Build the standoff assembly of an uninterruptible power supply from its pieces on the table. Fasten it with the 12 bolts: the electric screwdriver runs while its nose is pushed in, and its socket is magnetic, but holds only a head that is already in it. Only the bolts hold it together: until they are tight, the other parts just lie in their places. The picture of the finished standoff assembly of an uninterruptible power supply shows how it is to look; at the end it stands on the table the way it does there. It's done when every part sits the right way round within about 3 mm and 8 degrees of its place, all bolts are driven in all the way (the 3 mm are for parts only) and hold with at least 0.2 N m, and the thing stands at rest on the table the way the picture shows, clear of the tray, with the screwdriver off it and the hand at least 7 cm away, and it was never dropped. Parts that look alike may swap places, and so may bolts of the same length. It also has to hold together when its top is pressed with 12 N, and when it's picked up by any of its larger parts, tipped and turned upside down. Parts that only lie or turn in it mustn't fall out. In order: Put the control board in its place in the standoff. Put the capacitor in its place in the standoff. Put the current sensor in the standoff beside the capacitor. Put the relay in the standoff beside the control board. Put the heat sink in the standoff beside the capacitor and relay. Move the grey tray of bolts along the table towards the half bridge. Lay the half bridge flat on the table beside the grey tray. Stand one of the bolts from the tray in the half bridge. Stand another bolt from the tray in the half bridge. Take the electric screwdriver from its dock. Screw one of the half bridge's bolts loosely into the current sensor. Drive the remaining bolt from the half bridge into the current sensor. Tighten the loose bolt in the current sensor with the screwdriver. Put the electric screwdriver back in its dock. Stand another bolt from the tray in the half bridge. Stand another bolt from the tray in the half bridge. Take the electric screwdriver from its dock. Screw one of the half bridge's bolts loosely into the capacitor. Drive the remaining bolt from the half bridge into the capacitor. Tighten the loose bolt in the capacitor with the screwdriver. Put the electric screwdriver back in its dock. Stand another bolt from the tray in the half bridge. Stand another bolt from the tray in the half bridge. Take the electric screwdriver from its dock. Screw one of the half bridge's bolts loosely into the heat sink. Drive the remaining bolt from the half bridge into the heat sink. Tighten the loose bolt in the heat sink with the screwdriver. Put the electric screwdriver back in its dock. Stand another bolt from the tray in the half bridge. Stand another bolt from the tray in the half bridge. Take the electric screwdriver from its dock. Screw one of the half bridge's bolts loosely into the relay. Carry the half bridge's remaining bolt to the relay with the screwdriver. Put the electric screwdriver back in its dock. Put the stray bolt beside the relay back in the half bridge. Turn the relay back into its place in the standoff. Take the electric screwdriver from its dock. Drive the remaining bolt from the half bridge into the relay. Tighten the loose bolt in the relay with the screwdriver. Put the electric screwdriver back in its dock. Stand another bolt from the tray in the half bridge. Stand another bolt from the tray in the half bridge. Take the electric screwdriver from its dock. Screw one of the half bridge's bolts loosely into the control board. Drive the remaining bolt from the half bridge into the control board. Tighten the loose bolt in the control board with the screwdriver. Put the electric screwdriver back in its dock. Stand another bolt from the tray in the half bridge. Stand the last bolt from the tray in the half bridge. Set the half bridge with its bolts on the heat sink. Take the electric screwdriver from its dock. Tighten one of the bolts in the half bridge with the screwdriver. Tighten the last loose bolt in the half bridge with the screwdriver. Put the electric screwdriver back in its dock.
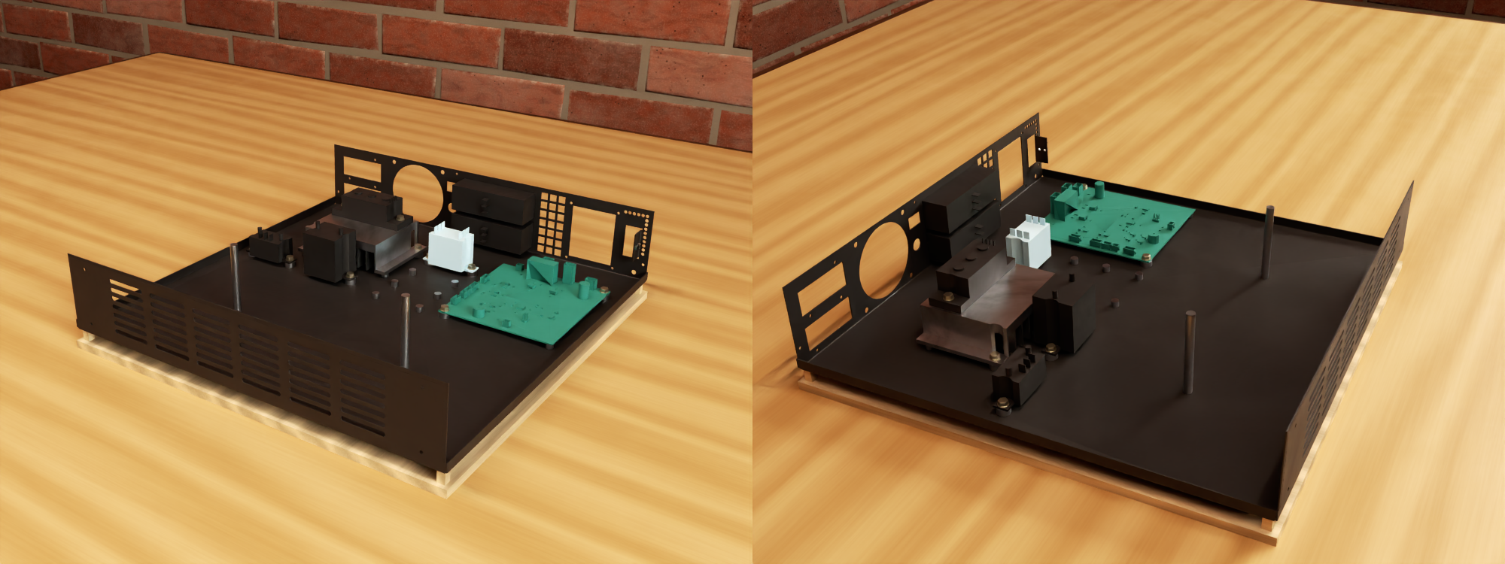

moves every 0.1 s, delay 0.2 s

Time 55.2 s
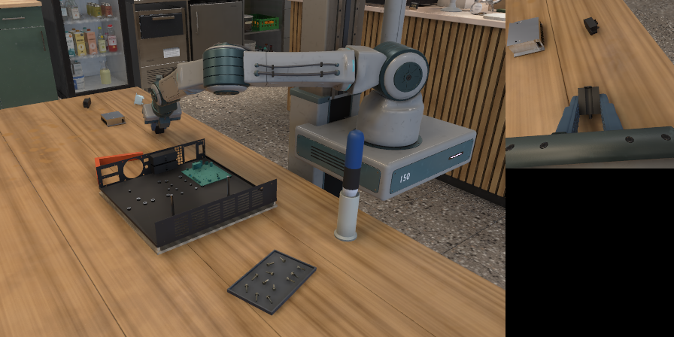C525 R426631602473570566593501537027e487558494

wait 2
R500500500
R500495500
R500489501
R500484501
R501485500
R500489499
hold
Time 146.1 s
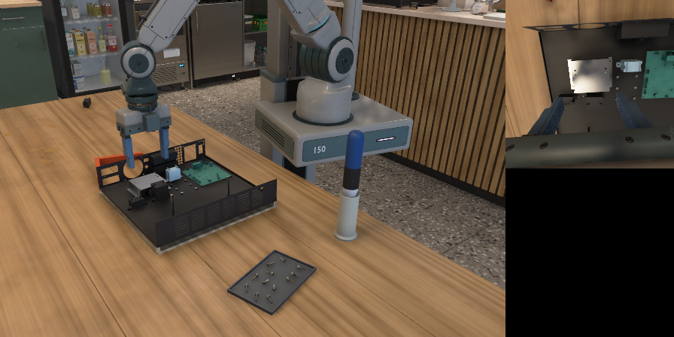C525 R442610488499600499578501563076e501489507

R488500520500504500500 B503500521
R488500520500504500500 B504500521
R488500518500504500500 B503500520
R489500518500505500500e492501510 B503500520
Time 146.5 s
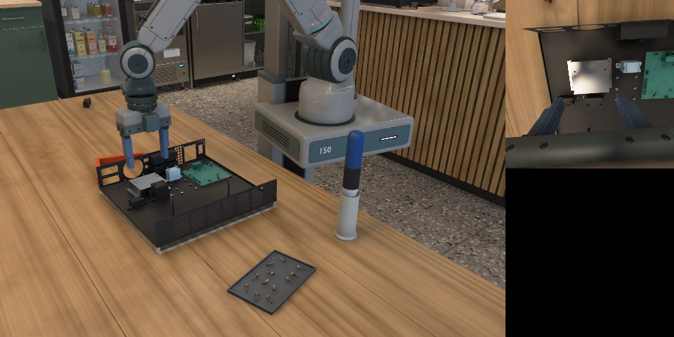C525 R442610489500600500578500563076e502489505

R489500518500504500500 B503500519
R490499517500504500500 B503500518
R490500516500504500500 B503500518
R490500516500504500500 B503500517
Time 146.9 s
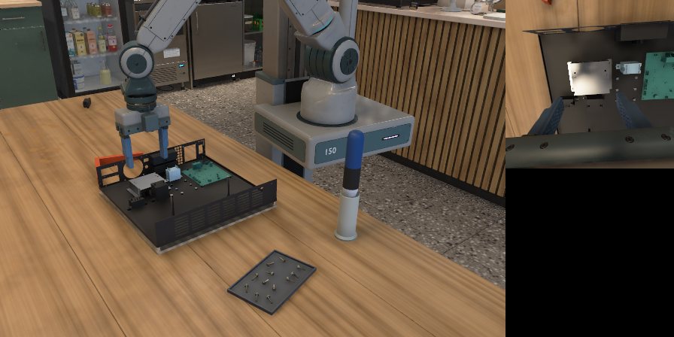C525 R441610489500600500578500562076e502490505

R491500516500503500500 B503500516
R492500514500503501500 B502500515
R492500514500504501500 B502500514
R492500514500504500500 B502500513
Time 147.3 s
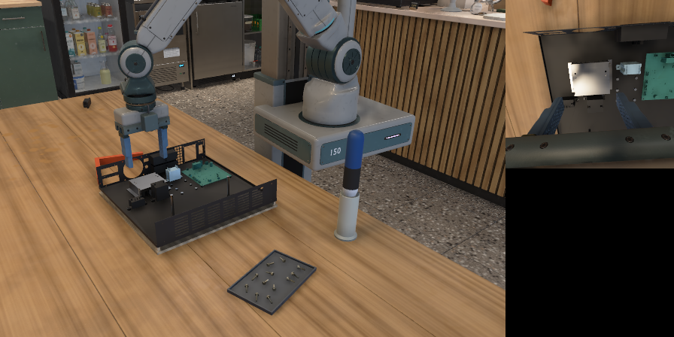C525 R441610490500600500579500562076e502491504

R492500513500503500500 B502500512
R493500511500502500500 B502500512
R494500510500502500500 B502500511
R495500510500502500500 B502500510
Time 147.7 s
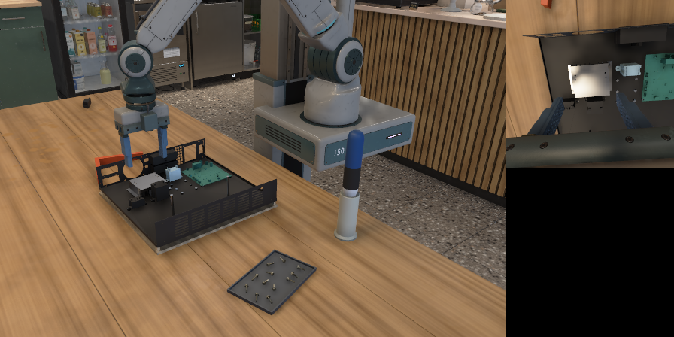C525 R440610490499600500579501561076e503491504

R495500509500502500500 B501500509
R495499509500502500500 B501500508
R495500508500502500500 B501500507
R496500507500502500500 B501500506
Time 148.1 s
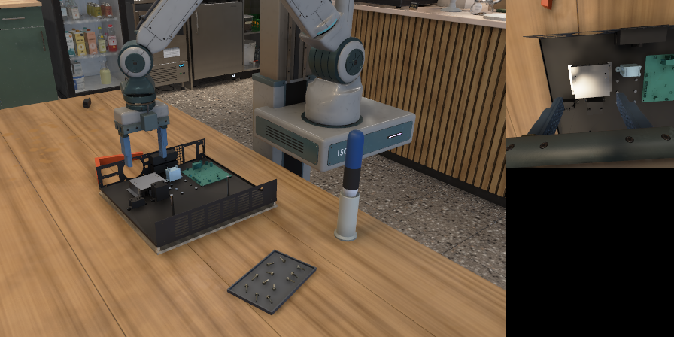C525 R440610491499600500579501561076e503491504

R497500506500502500500 B501500505
R497499506 B501500504
R497500505500501500500
R498500504 B500500502
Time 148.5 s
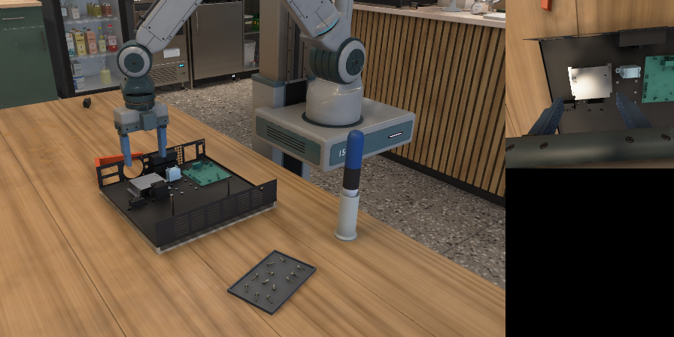C525 R440610491499600500580501560076e503492503

R498500503500501500500
hold
R499500502
hold
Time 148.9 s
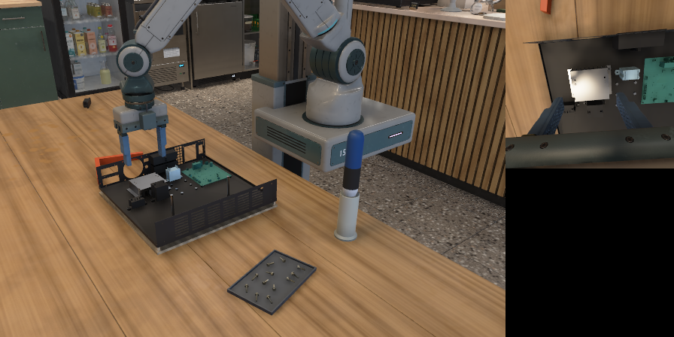C525 R440610492499600500580501560076e503492504

hold
hold
hold
hold
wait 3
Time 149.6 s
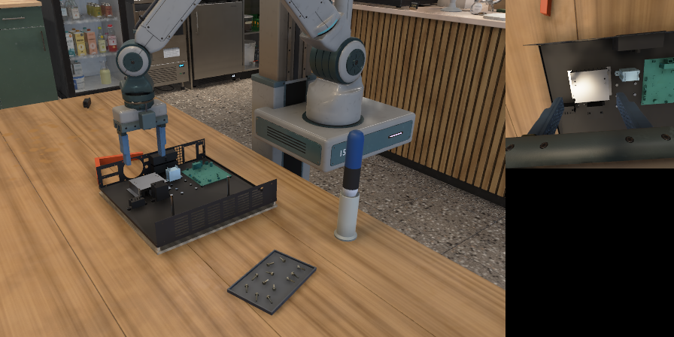C525 R439610493499600500580501560076e503492504

hold
R501500499500500500504
R504500495500498500500
R510500488499495500500
R520501478499491499500
R529501469499488498504
